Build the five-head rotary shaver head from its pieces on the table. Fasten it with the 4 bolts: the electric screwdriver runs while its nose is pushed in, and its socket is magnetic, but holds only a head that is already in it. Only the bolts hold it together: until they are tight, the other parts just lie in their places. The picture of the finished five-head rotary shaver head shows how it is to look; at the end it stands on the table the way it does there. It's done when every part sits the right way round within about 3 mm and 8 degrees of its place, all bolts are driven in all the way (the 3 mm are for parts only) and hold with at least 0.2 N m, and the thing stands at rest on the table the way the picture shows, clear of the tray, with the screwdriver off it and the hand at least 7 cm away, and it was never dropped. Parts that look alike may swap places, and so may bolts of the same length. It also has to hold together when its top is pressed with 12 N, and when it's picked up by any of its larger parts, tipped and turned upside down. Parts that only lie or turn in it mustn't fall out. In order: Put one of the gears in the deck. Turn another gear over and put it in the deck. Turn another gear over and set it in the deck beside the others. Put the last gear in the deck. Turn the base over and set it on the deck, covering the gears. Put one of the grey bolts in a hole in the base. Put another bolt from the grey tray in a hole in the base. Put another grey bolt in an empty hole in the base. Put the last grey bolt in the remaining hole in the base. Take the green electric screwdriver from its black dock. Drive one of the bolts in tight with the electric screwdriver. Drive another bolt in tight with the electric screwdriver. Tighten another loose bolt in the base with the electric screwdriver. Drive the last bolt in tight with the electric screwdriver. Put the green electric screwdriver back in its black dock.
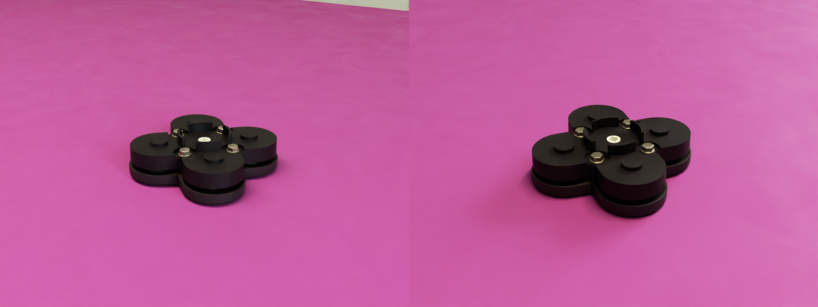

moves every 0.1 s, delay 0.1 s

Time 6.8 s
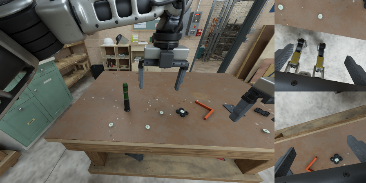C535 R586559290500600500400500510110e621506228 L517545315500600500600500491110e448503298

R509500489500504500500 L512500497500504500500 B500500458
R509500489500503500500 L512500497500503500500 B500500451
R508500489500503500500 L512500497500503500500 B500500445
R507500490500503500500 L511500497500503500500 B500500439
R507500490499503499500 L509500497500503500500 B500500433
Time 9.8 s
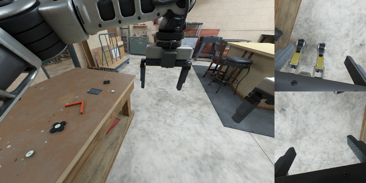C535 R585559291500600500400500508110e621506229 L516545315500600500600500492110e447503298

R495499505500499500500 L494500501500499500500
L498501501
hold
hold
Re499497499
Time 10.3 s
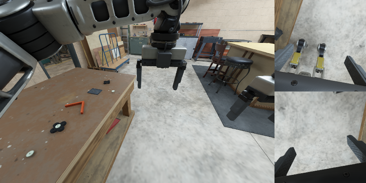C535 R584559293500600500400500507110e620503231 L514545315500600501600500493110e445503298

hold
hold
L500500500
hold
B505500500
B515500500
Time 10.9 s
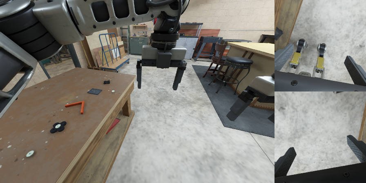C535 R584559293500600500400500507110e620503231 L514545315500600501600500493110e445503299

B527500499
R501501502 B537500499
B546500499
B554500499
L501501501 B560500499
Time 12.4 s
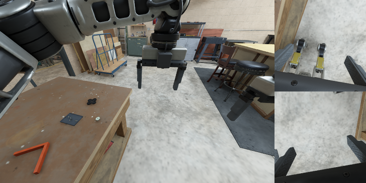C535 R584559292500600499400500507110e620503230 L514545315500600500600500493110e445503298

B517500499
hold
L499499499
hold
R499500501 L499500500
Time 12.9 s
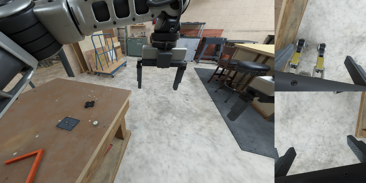C535 R584559293500600500400500507110e620503230 L514545315500600501600500493110e445503299

hold
R500500500
hold
hold
hold
hold
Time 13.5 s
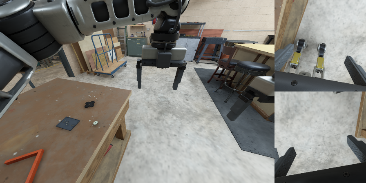C535 R584559293500600500400500507110e620503230 L514545315500600500600500493110e445503298

hold
B500500501
R499500501 L499500500 B500500505
R497500504500499500500 L496500501500499500500 B500500512
R494500507500498500500 L492500502500498500500 B500500520
R491500509500497500500 L489500502500497500500 B500500527
R490500509500496500500 L488500502500496500500 B500500534
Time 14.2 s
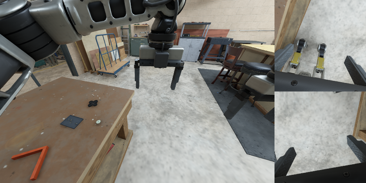C535 R581559295500600500400500505110e618500233 L511545316500600501600501495110e442503299

R491500509500496500500 L488500501500496500500 B500500540
R491500509500497500500 L489500501500497500500 B500500547
R491500509500497500500 L489500501500497500500 B500500553
R491500508500497500500 L489500501500497500500 B500500558
R492499508 L490500501500497500500 B500500563
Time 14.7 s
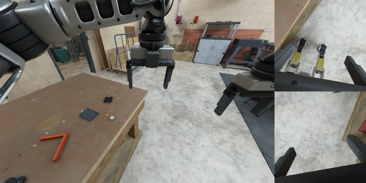C535 R577559300500600499400500498110e614496239 L505545316500600501600500502110e437504298

R493500507501498500500 L491500501500498500500 B500500568
R493500507500497500500 L492500501500498500500 B500500573
R493500506500497500500 L492500500500498500500 B500500577
R493500505 L493500500500498500500 B500500580
R495500504501499500500 L494500500500498500500 B500500582
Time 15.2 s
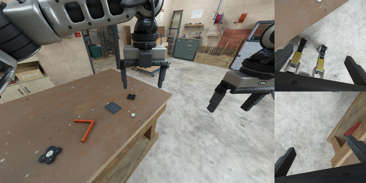C535 R573559303500600499400500495110e611493243 L501545316500600501600500506110e432504298

R496500503500499500500 L495499500 B500500583
R497500503500499500500 L496500500 B500500585
R497500502500499500500 L497500500500499500500 B500500586
R498500501 L498500500 B500500586
B500500585
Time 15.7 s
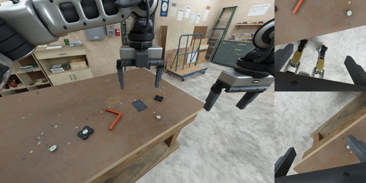C535 R571559305500600499400500493110e610492245 L499545317500600501600500508110e431504298

B500500584
R501500499 L502500500 B500500582
R502500498 L503500500500501501500 B500500579
R504500497 L504500500 B500500576
R505500496500501500500 L504500500500501500500 B500500573
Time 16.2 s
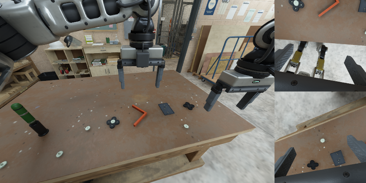C535 R572559304500600499400500493110e610493244 L500545316499600501600501507110e432504298

R505500496500502500500 L505500500500501500500 B500500569
R505500496501502500500 L506500499500502500500 B500500564
R506500495501502500500 L507500499500502500500 B500500559
R507500494500502501500 L508500499500502500500 B500500553
R507500493500503501500 L509500500500503500500 B500500547
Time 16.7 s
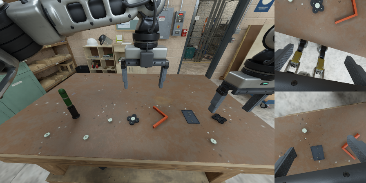C535 R575559302500600500400500497110e613495241 L503545316499600501600500504110e435504298

R508500492500503500500 L510500499500503500500 B500500541
R509500491500503500500 L510500499500503500500 B500500534
R509500492500503500500 L511500499500503500500 B500500527
R509500491500503500500 L512500499500503500500 B500500520
R509500490500503500500 L512500498500503500500 B500500513
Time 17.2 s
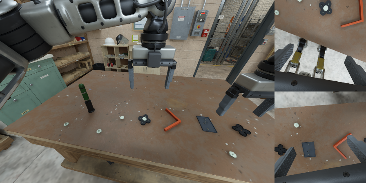C535 R579559297500600500400500502110e617498235 L509545316499600501600501498110e440504299

R509500490500503500500 L511500498500503500500
R509500491500503500500 L511500498500503500500
R508500492499503500500 L509500498500503500500
R505500495 L506500499
hold
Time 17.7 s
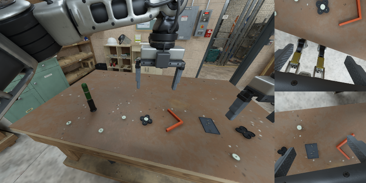C535 R584559293499600499400499507110e619503231 L514545315499600500600501493110e445504299

hold
R500500500 L500500500
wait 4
R500501500 L500501500
R500505500 L500505500
R500513500e500513500 L500513500e500513500
R500521500e499523500 L500521500e500522499
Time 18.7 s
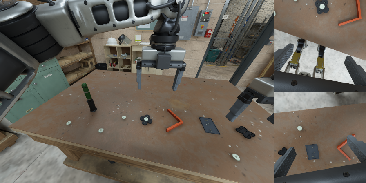C535 R584561293500600499400500507110e620503231 L514547315500600501600500493110e445505299

R500526500e499529499 L500526500e501528499
R500528500e498530499 L500528500e501530498
R500529500e498531499 L500529500e501531498
R500527500e497530499 L500527500e501529497
R500523500e496525498 L500522500e501524496
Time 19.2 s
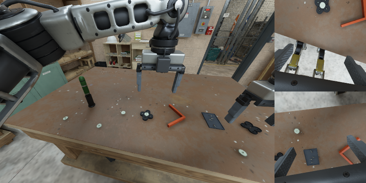C535 R584563293499600499400499507110e621505231 L514549315499600500600501493110e445507300

R500516500e495518498 L500515500e501518495
L500507500
hold
hold
hold
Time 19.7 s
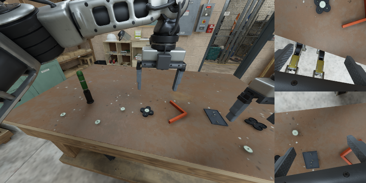C535 R584561293500600499400500507110e620504231 L514547315499600501600501493110e445505299

hold
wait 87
R501500500
R503501499500502500500
R506502498501503501500
R508502497501504501500e503505492
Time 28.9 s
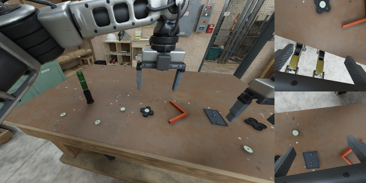C535 R585561292500600499400500509110e621506230 L514547315499600500600501493110e445505299

R510503497501506501500
R511504497501507502500e503507489
R512506496501507502500
R512506495501508503500e505513488
R511508495500508503500
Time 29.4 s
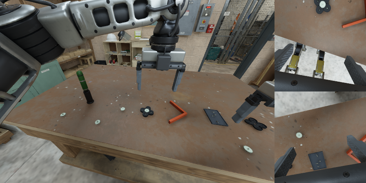C535 R590563291496600502402496520110e623511224 L514547315499600500600501493110e445505299

R510511495500508504500e505518489
R508513496500508505500
R505514497500507505500
R501515498500506505500e505523496
R497517500500505505500e505526499
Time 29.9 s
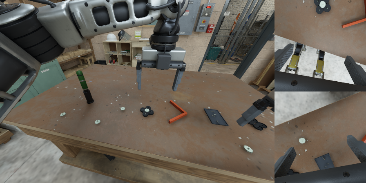C535 R594569289488599503407487534110e626521219 L514546315499600500600501493110e445505299

R494518503500504505500e505527504
R491517504499502505500e504526508
R487516506499501504500
R484516507498500503500
R482514509499498502500e500522519
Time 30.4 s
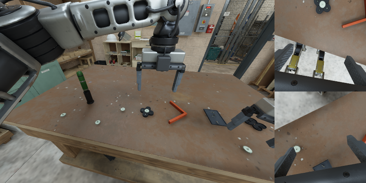C535 R589579291479598503410480538110e628536224 L514547315499600500600501493110e445506300

R481512510499497501500e499517521 L500500500
R480510511499496500500e498511523 Le500502499
R480508511499496499500
R479504512500495497500e497505527
R481502511500495496500e496498526
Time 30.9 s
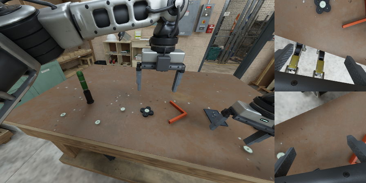C535 R579584296479598499408480533110e626542237 L514547315499600500600501493110e445505299

R484504509500495495500e496497523
R487503509500495495500e495496522
R489501508501495494500e495494520
R491500507501496494500e495493518
R493499506501497494500e495492516
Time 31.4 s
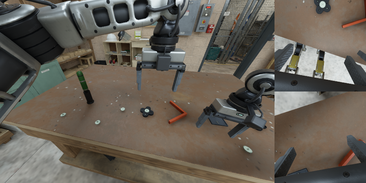C535 R572586301489599498404490524110e624540248 L514547315499600501600501493110e445506299

R495499506501497494500
R497499505501497495500e496492511
R498499504501498496500 Le500502500
R499498503501499497500e498493506
R499499502500500498500
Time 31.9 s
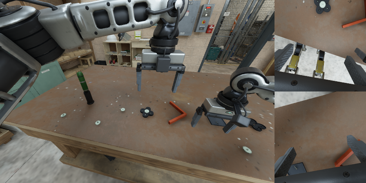C535 R570586303498600500402498520110e622537254 L514547315499600501600501493110e445506300

R499499501500500499500
hold
hold
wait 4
R499500501 L498501500500500499495
R494501505 L493504501500500497500
